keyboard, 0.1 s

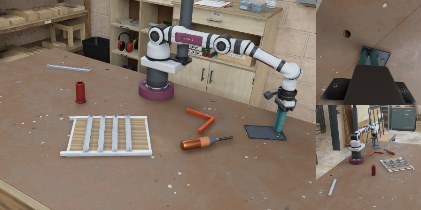R 526 674 1162, 0 100 1, 15 1 -99, 12. Camera 690, 3 46 89, 100 -6 0

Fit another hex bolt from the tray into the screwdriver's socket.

> w1 x12
